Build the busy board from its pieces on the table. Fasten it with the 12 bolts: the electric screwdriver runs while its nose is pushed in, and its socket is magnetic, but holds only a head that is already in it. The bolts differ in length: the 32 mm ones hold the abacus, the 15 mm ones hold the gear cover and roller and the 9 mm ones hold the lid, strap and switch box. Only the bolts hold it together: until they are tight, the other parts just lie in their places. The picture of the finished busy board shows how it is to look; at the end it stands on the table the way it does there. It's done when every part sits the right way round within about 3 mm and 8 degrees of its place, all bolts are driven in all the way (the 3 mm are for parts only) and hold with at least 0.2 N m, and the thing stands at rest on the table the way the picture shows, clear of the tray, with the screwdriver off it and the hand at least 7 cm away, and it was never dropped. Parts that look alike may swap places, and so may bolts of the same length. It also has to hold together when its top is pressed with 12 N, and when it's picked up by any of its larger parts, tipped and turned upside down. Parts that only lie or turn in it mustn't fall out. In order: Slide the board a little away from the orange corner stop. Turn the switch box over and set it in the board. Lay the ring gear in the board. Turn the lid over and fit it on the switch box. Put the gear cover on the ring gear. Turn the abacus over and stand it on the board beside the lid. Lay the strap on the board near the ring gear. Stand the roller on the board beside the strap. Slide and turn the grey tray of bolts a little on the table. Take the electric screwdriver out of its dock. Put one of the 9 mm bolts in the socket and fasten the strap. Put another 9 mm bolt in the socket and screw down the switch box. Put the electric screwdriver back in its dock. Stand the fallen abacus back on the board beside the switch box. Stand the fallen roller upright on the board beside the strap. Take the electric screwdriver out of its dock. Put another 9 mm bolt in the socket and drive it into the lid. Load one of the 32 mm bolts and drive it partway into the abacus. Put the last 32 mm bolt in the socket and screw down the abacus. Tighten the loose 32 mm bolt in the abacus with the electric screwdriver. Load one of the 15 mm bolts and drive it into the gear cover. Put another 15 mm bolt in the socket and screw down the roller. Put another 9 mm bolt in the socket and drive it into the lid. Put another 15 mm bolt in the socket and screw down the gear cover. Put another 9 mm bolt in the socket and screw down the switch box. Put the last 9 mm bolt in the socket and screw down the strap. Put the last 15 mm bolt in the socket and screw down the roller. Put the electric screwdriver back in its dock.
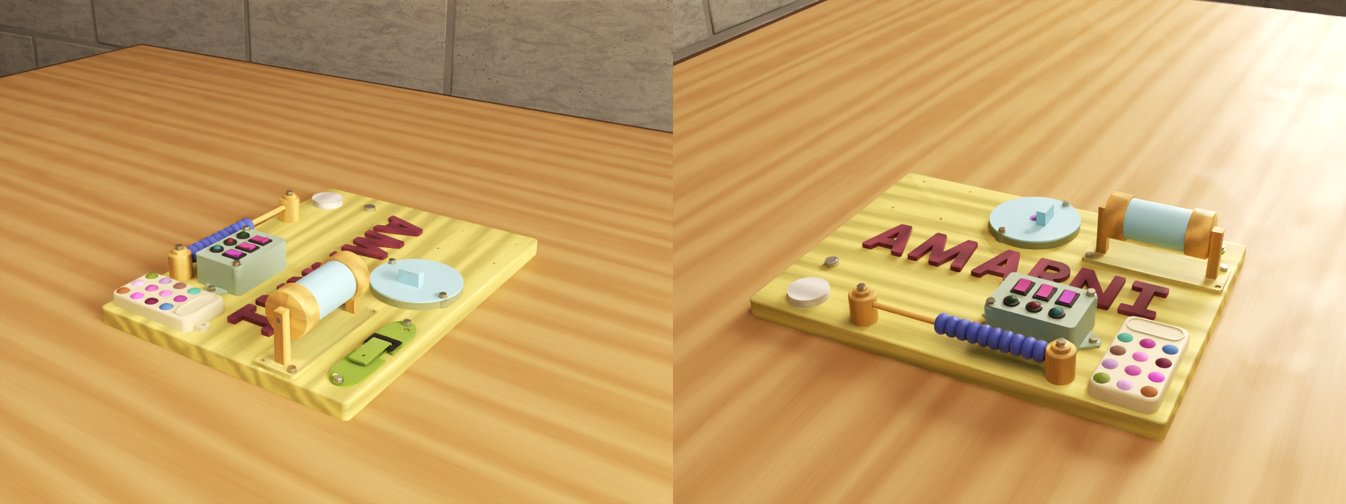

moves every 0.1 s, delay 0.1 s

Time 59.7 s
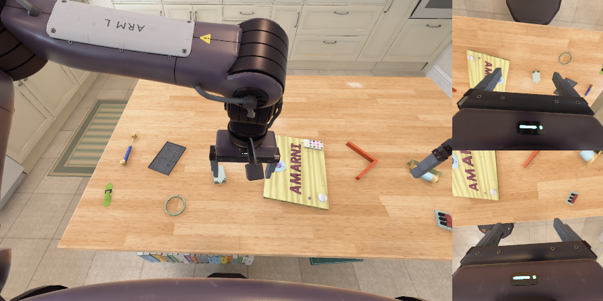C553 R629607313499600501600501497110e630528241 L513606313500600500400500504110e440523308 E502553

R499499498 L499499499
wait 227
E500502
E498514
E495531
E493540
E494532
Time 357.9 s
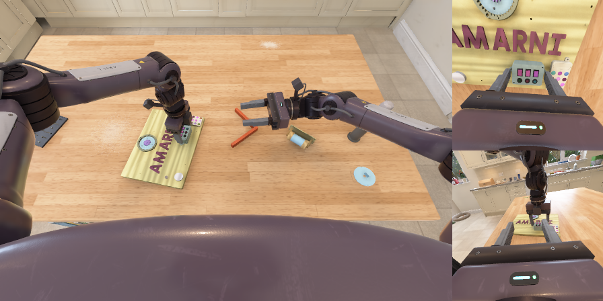C562 R515628349401509493493508599059e612579286 L462667358500600500522500598072e418565308 E500562

hold
hold
L500499499
L500499499500500500496
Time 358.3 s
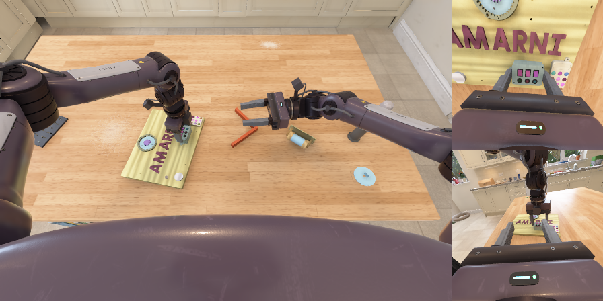C562 R515628349401509493493508599059e612579286 L462667358500600500522500598065e419565308 E500562

hold
L499499499500500500507
hold
hold
hold
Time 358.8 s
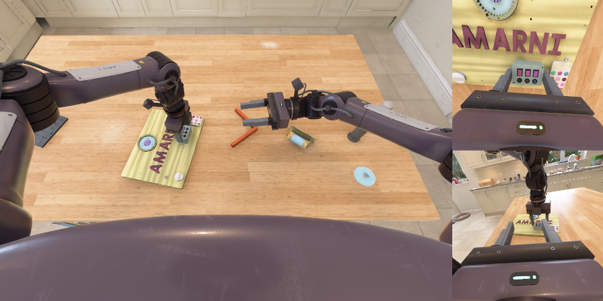C562 R515628349401509493493508599059e612579286 L462667358500600500522500597064e419565308 E500562

hold
L500498499
L500497499
L500492499
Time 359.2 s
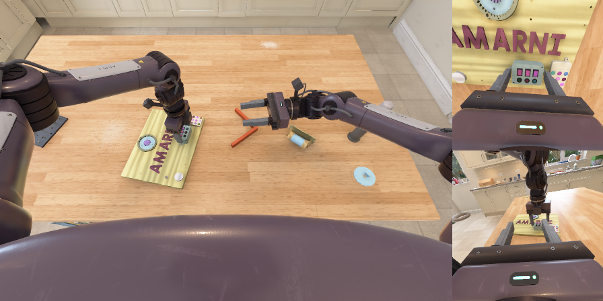C562 R515628349401509493493508599059e612579286 L462667358500600500522500598071e419565308 E500562

L499488498
L500487498
L500489498
L499492499
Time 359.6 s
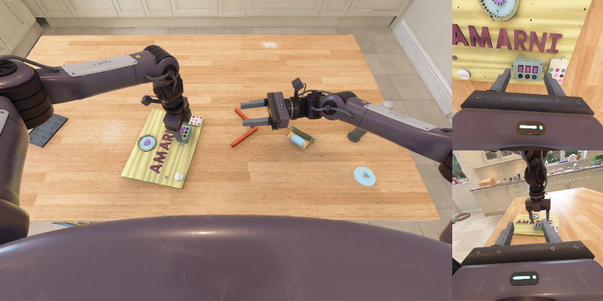C562 R515628349401509493493508599059e612579286 L462662358500600500522500598071e418563308 E500562

hold
hold
hold
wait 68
L500497499
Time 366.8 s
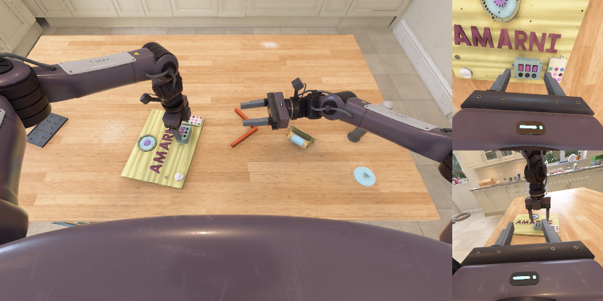C562 R515628349401509493493508599059e612579286 L462661358500600500522500598071e417562308 E500562

L500493499500499500500e502495502
L499490499500496500500
L499490499500490500497
L500492499500482500507
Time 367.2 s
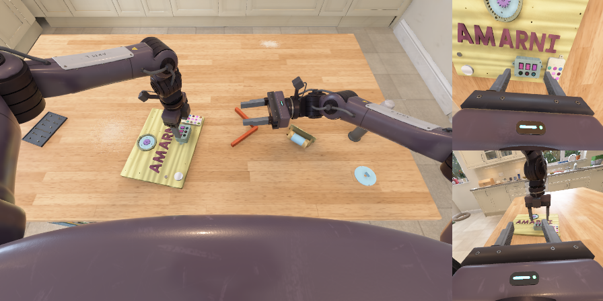C562 R515627349401509493493508599059e612579286 L462657358500600500518500598071e417559308 E500562

L499497499500475500504
L499500499500470500500
L500502498500468500490
L501503498501467500494
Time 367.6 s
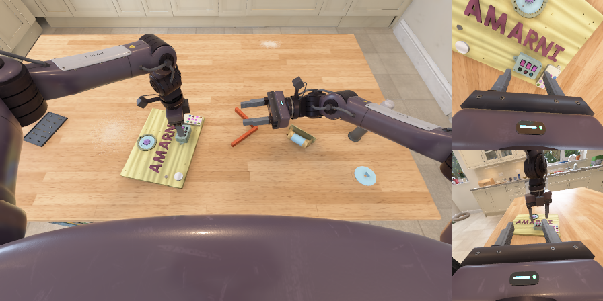C562 R515627349401509493493508599059e612579286 L462656358500600500478500598063e416561307 E500562

L500504499501466500500
L499503499500466500500e504506500
L499503499500466500495
L500503499500466500500
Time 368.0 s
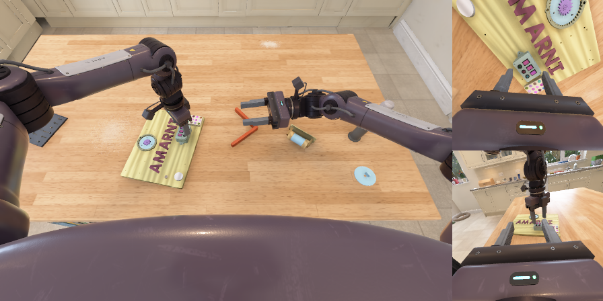C562 R515628349401509493493508599059e612579286 L462658357500600500433499574062e416565306 E500562

L499503498500467500492
L499502499501470500500
L499502498500475500500
L500501499500483499500
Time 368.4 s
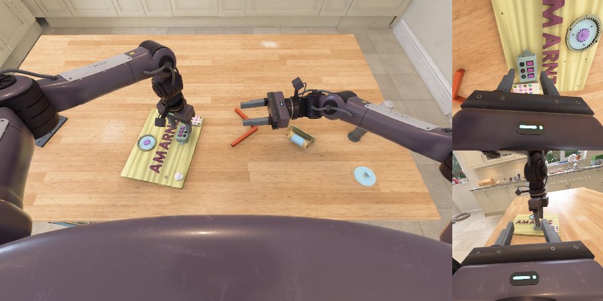C562 R515628349401509493493508599059e612579286 L463660357499600501406499535054e416568306 E500562

L501501499500490499500
hold
L499499499500499500500
hold
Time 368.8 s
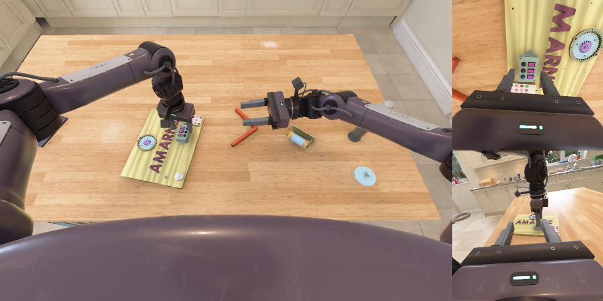C562 R515628349401509493493508599059e612579286 L463660357500600500402500522054e416570305 E500562

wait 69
L500500498
L500501499
L500503499
L500506499
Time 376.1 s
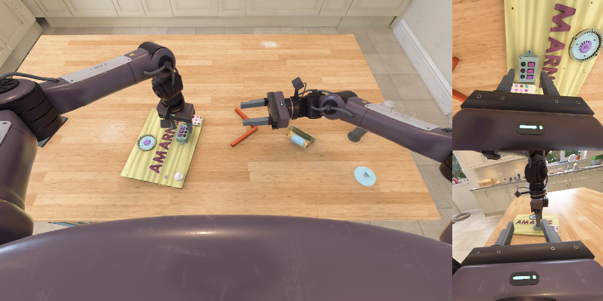C562 R515628349401509493493508599059e612579286 L463661357500600500402500522054e416570305 E500562

L499507499
L499507498
L499507498
L500505499
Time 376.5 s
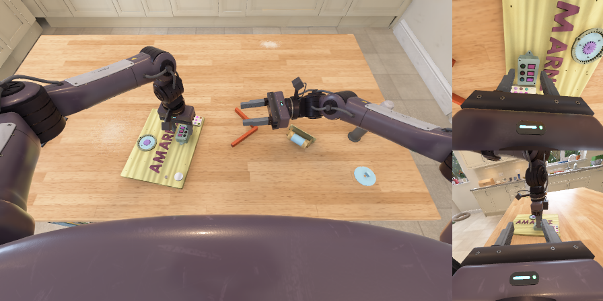C562 R515628349401509493493508599059e612579286 L463664357500600500402500522054e417571305 E500562

L501503499
L500503499
hold
hold
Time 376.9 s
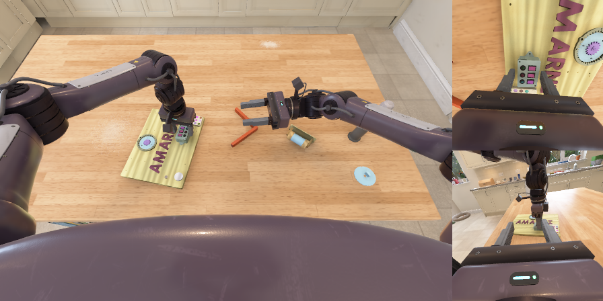C562 R515628349401509493493508599059e612579286 L463666357500600500402500522054e418572305 E500562

L500500499500500500492
hold
hold
hold
hold
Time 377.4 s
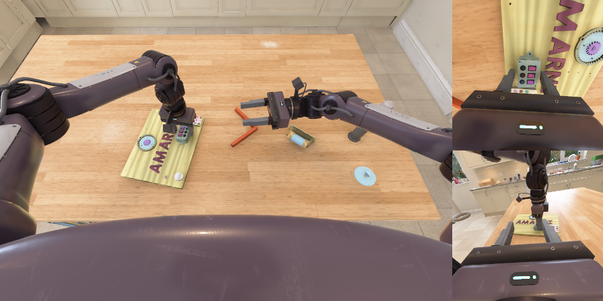C562 R515628349401509493493508599059e612579286 L463666357500600500402500522054e418573305 E500562

hold
L499499499501500499496
hold
L500499498500500500508
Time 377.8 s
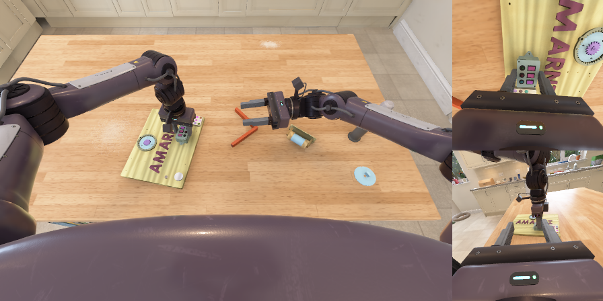C562 R515628349401509493493508599059e612579286 L463666357500600501402500522044e417573305 E500562

hold
hold
hold
hold
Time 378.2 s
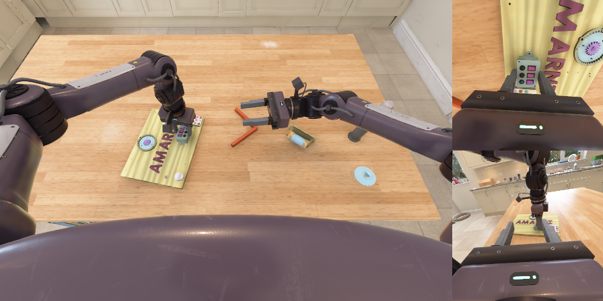C562 R515628349401509493493508599059e612579286 L463666357500600500402500522046e417573305 E500562

hold
hold
L500498499
L500497499
L499493499
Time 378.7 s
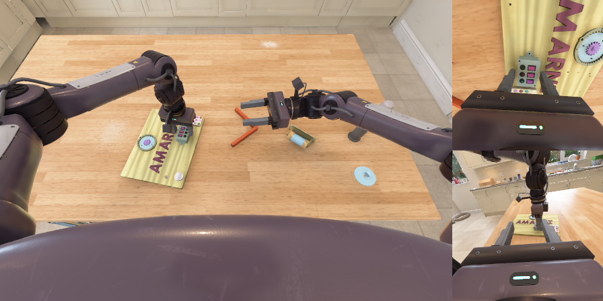C562 R515628349401509493493508599059e612579286 L463666357500600500402500522052e417573305 E500562

L498489499
L499487499
L500488499e501492503
L499492499
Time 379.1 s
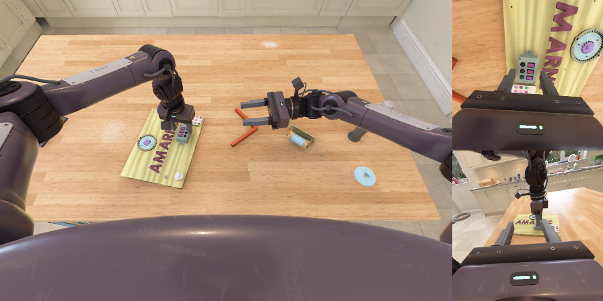C562 R515628349401509493493508599059e612579286 L463661357500600501402500522052e416571305 E500562

hold
hold
L500499499
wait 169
R500497499 L499498499
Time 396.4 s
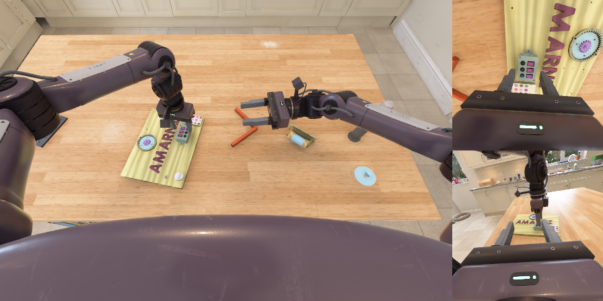C562 R515628349401509493493508599059e612579286 L463660357500600500402500522052e416569305 E500562

R500492499 L499493499
R499483499 L499487499e501490502
R499472499 L499482499e500483504
R499462499 L499480499e499481504
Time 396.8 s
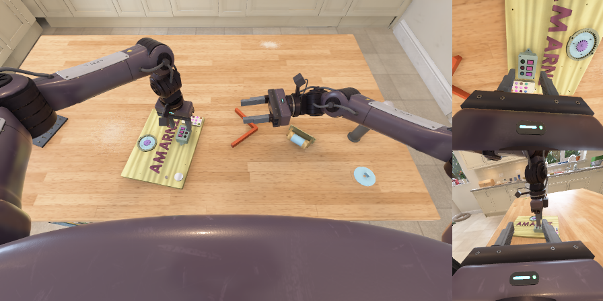C562 R515623349401509493493508599059e613578285 L462657357500600500402500522052e415568305 E500562

R500456499 L499482498
R500452499 L500486498e501490502
R500457499 L499494498
R499463499 L499498499
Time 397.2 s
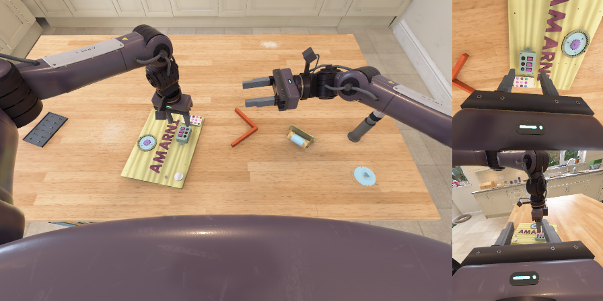C562 R515604349401509493494508599059e618572283 L462650357500600501402500522052e414561306 E500562

R499474499
R499483498
R500492498
hold
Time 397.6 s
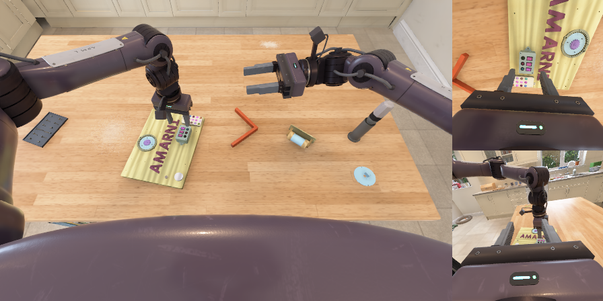C562 R515594349401509493493508599059e620569282 L462650357500600500402500522052e414561306 E500562

hold
hold
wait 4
B500498500
B500492500
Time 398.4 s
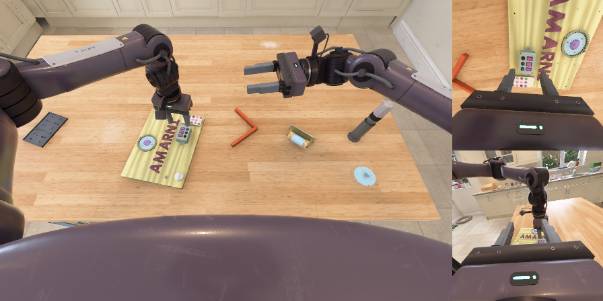C562 R515594349401509493493508599059e620569281 L462650357500600500402500522052e414561306 E500562

B500482500
B500472500
B500462500
B500454500
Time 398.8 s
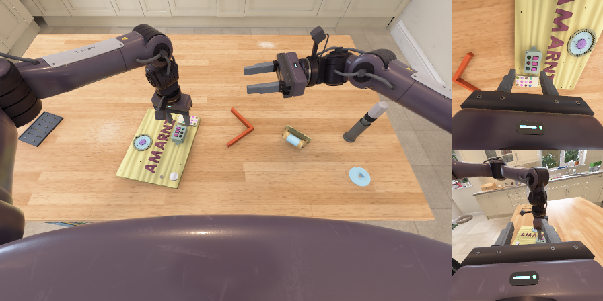C562 R516594349401510493493508599059e622569281 L463650357501600500402501522052e416561306 E500562

B500447500
B500443500
B500442500
B500441501
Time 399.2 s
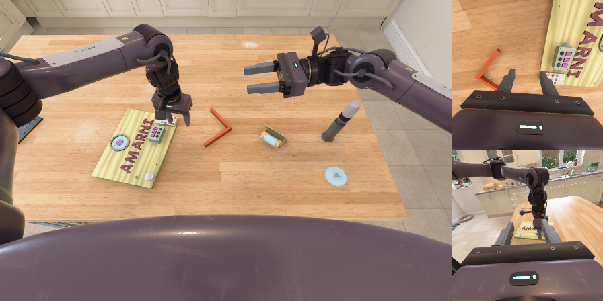C562 R515594349401509493493508599059e620569281 L462650357500600500402500522052e414561306 E500562

B500442501
B500446500
B500452500
B500459500
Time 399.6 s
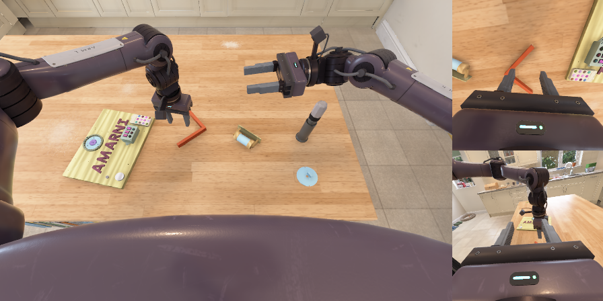C562 R515594349401509493493508599059e619569281 L462650357500600500402500522052e413561306 E500562

B500467500
B500477500
B500487500
hold
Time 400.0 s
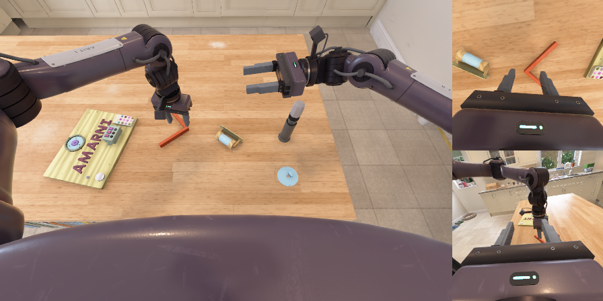C562 R515594349401509493493508599059e618569282 L461650357500600500402500522052e412561306 E500562

hold
hold
hold
hold
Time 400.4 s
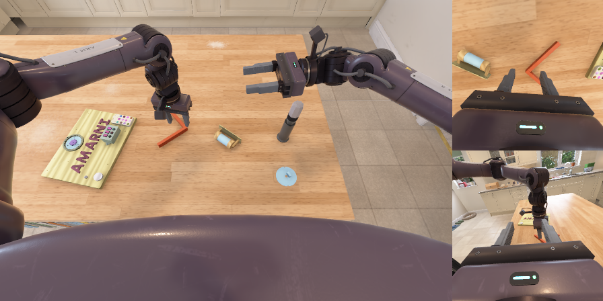C562 R515594349401509493493508599059e620569282 L462650357500600500402500522052e414561306 E500562

hold
hold
hold
hold
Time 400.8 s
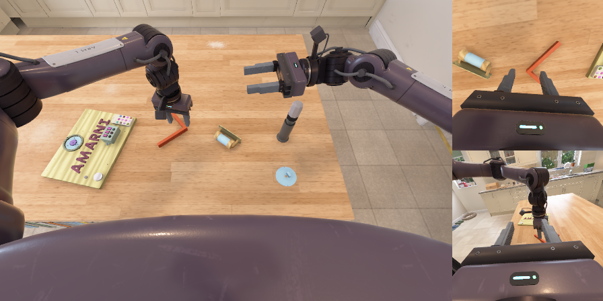C562 R515594349401509493493508599059e620569281 L462650357500600500402500522052e414561306 E500562

hold
hold
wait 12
R501501498499500499503
R504506496498501496500
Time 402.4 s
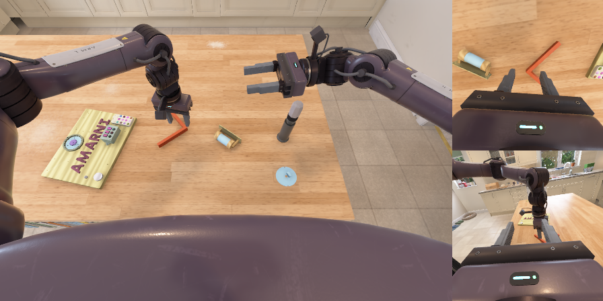C562 R515594349401509493493508599059e620569281 L462650357500600500402500522052e414561306 E500562

R508513493496503492495
R512522489493505487500
R517530486491507483488
R519536483490509481500
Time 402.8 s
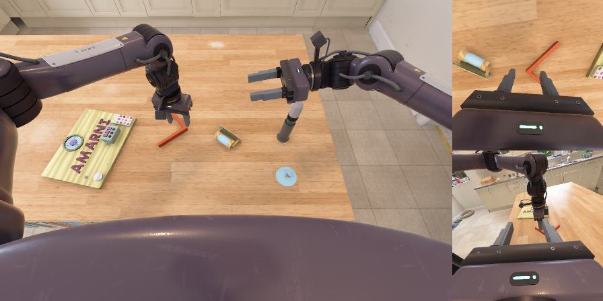C562 R519600347402521496499515599062e622567278 L462650357500600500402500522052e414561306 E500562

R521539482489510479496
R523539482489511479500
R524538483490513479496
R524538483490514479500
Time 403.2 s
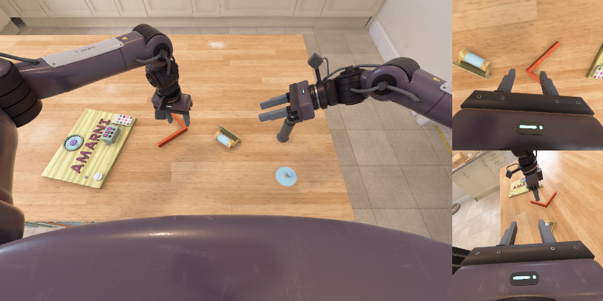C562 R529617340413549505521528594046e627563272 L462650357500600500402500522052e414561306 E500562

R524537483491514480495
R524535483492515481500
R524534483493516481496
R525535482494516480500
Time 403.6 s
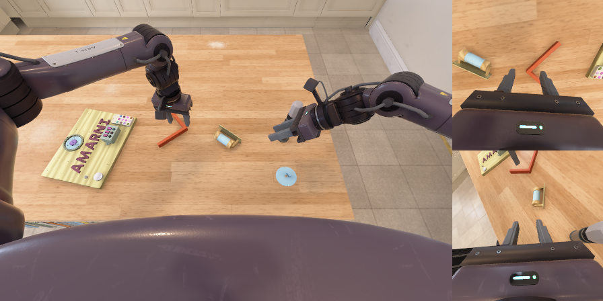C562 R540633333433573513549530582037e629562266 L462650357500600500402500522052e414561307 E500562

R525536482495517481496e499501502
R525537482496518481500
R524534483497517482497
R522530484497516484500
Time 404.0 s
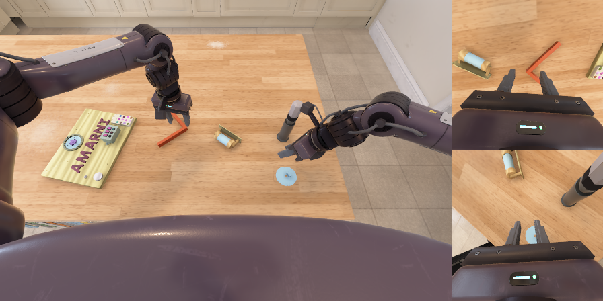C562 R551649326462590521575517563029e630562265 L462650357500600500402500522052e414561307 E500562

R517524487499513487500
R512516491500509491500
R507509494500505494500
hold
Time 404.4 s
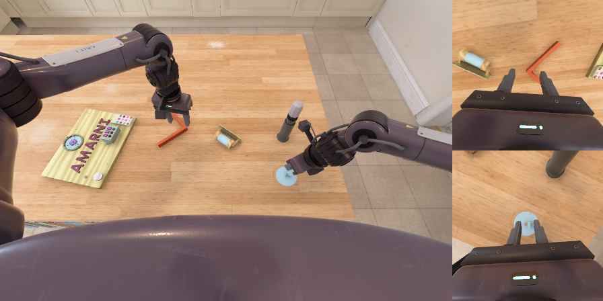C562 R559660320484596524588503547026e628565267 L462650357500600500402500522052e414560307 E500562

R500500499500501499503
hold
hold
hold
